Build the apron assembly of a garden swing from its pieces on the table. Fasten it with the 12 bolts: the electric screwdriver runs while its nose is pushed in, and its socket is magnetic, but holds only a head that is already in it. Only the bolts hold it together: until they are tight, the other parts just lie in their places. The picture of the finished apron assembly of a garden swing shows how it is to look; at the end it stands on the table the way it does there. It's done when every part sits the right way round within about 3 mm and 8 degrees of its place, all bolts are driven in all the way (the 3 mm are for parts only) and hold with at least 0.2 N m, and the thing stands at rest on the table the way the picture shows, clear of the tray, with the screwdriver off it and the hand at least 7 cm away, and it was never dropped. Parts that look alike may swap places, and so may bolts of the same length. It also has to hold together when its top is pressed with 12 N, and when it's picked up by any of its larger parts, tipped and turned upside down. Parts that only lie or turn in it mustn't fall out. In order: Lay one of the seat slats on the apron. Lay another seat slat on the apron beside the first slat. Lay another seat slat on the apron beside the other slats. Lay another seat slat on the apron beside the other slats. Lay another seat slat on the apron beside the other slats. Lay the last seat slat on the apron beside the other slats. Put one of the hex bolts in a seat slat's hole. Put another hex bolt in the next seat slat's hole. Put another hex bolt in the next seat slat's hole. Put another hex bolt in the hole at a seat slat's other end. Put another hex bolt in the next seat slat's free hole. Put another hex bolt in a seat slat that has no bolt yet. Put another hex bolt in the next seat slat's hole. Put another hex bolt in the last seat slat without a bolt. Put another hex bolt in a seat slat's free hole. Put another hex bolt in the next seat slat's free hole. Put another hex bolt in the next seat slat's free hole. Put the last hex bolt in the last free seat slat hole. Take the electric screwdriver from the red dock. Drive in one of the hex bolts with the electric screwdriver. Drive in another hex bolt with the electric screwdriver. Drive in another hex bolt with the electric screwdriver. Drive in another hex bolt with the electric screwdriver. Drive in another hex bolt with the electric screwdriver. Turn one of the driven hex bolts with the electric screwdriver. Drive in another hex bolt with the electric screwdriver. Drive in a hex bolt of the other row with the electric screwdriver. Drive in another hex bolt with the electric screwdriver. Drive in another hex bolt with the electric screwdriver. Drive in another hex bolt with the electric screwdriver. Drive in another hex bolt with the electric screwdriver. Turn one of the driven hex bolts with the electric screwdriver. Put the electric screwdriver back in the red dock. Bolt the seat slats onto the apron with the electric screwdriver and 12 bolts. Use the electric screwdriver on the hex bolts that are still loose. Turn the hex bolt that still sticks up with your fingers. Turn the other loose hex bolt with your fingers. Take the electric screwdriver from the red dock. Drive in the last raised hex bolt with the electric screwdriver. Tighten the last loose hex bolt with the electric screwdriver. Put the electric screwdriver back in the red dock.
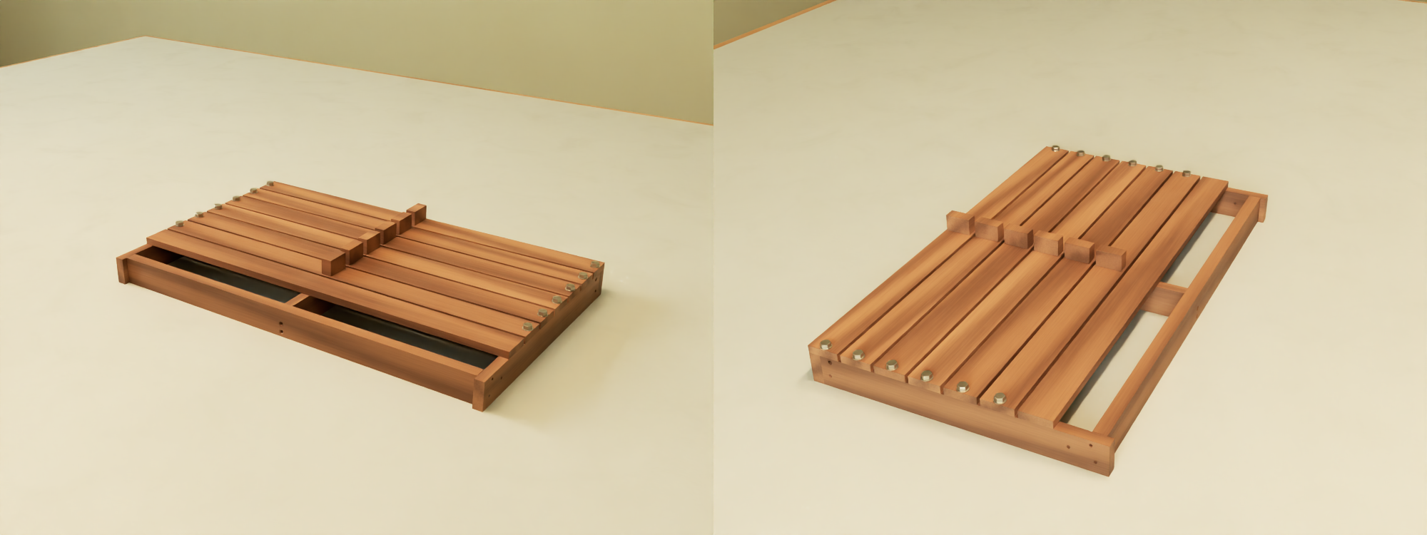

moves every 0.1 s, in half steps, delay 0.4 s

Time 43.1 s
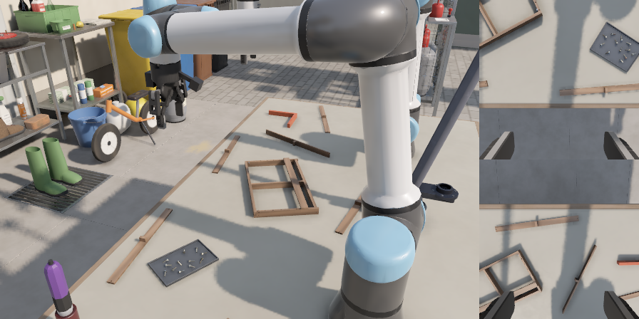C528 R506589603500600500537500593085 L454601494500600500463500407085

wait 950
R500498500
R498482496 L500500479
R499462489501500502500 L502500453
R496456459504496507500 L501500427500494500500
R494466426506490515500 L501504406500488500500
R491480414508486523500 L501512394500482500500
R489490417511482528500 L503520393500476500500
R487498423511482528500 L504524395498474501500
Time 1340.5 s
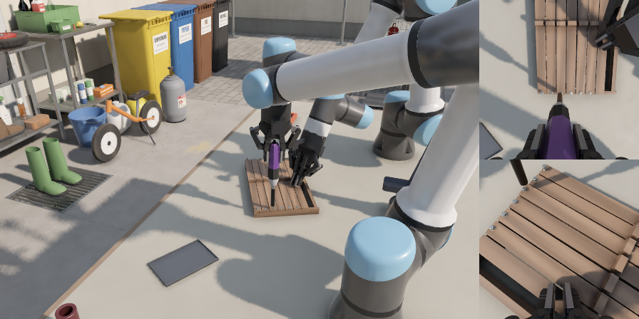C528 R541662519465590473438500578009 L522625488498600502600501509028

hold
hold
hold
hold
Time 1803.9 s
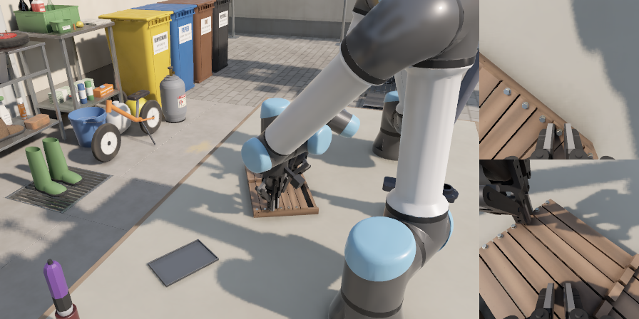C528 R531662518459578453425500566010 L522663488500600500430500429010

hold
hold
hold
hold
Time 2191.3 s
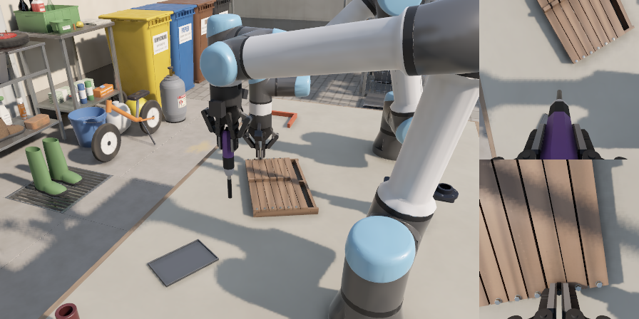C528 R516662564501600500401501512005 L492610477500600500589500455027

hold
hold
hold
hold
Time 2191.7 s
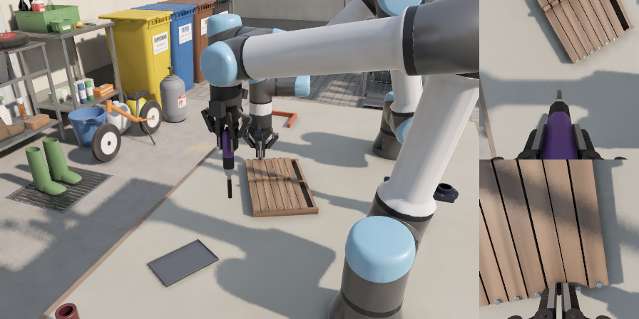C528 R516662564501600500401501512005 L492610477500600500589500455027

hold
hold
hold
hold
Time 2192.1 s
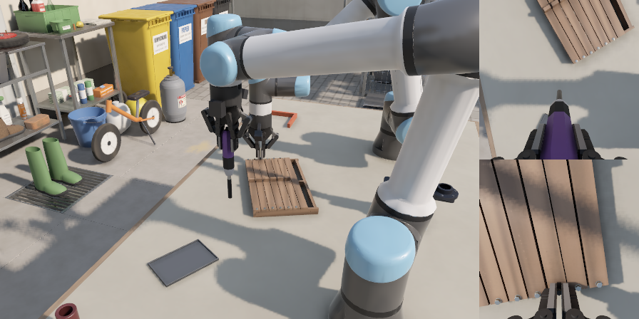C528 R516662564501600500401501512005 L492610477500600500589500455027

hold
hold
hold
hold
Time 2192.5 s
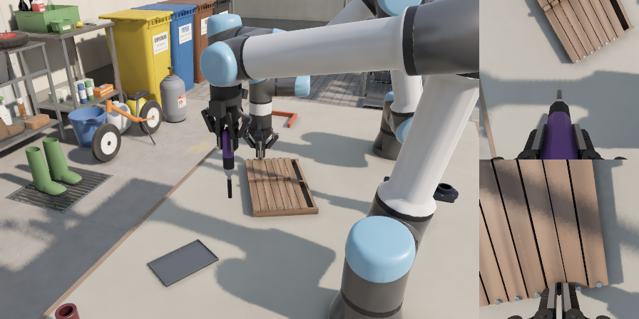C528 R516662564501600500401501512005 L492610477500600500589500455027

hold
hold
hold
hold
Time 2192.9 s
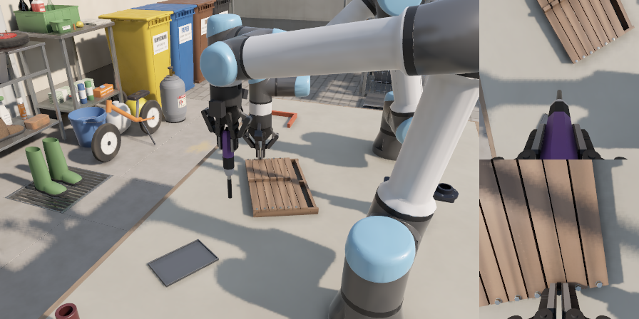C528 R516662564501600500401501512005 L492610477500600500589500455027

hold
hold
hold
hold
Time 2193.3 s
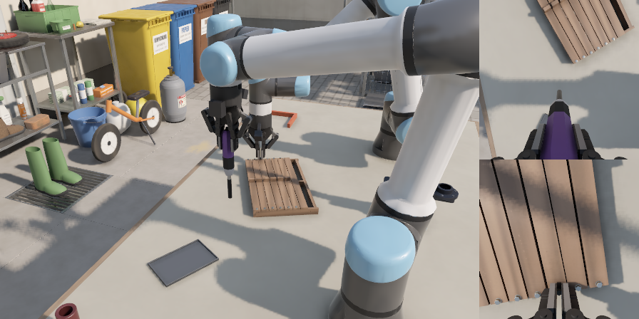C528 R516662564501600500401501512005 L492610477500600500589500455027

hold
hold
hold
hold
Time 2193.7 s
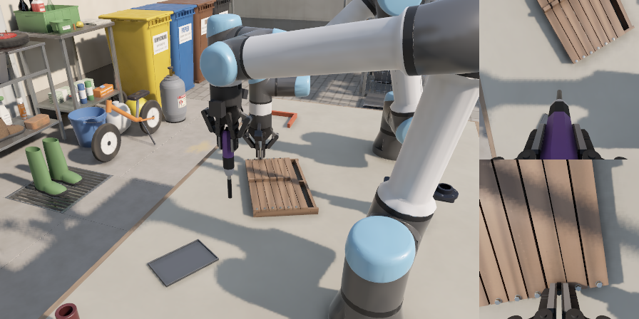C528 R516662564501600500401501512005 L492610477500600500589500455027

hold
hold
hold
hold
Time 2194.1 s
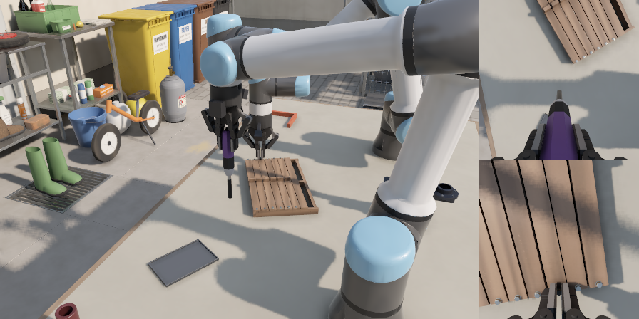C528 R516662564501600500401501512005 L492610477500600500589500455027

hold
hold
hold
hold
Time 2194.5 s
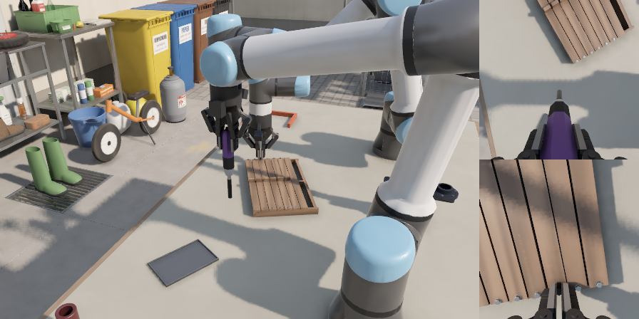C528 R516662564501600500401501512005 L492610477500600500589500455027

hold
hold
hold
hold
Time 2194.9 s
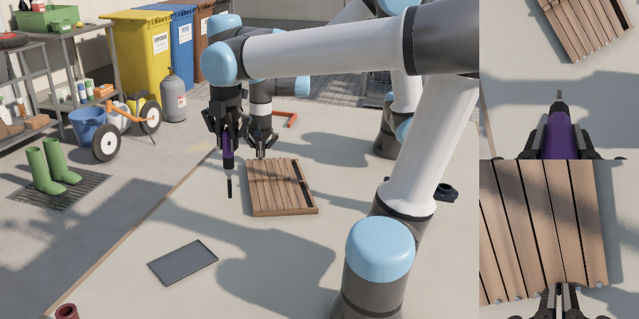C528 R516662564501600500401501512005 L492610477500600500589500455027

hold
hold
hold
hold
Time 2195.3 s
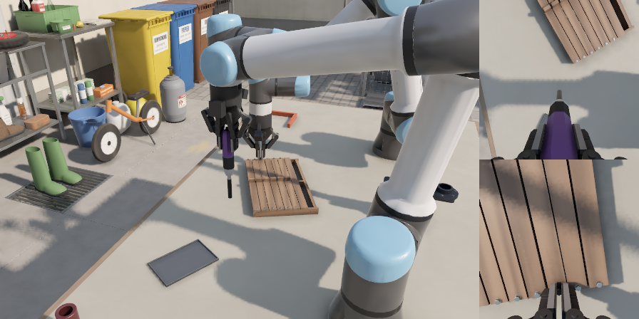C528 R516662564501600500401501512005 L492610477500600500589500455027

hold
hold
hold
hold
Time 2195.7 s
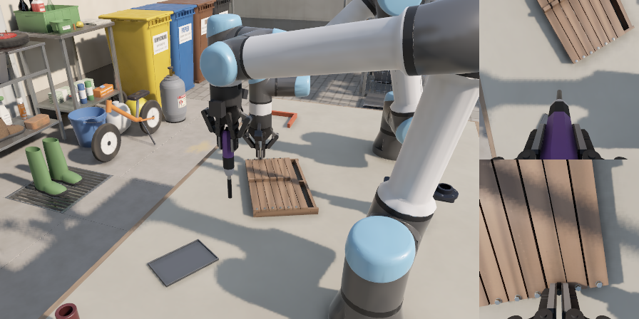C528 R516662564501600500401501512005 L492610477500600500589500455027

hold
hold
hold
hold
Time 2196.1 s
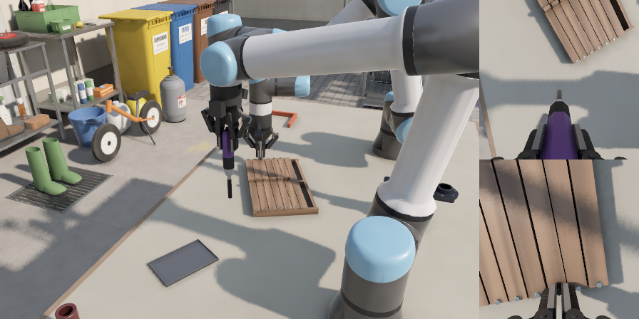C528 R516662564501600500401501512005 L492610477500600500589500455027

hold
hold
hold
hold
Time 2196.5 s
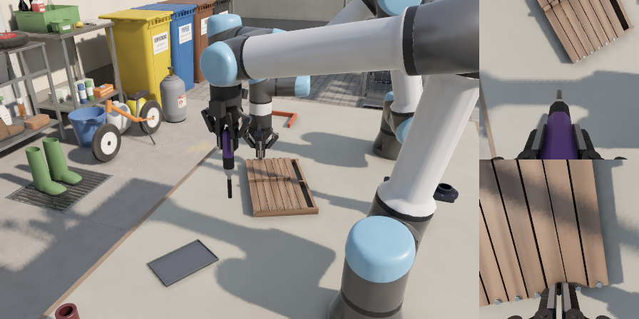C528 R516662564501600500401501512005 L492610477500600500589500455027

hold
hold
hold
hold
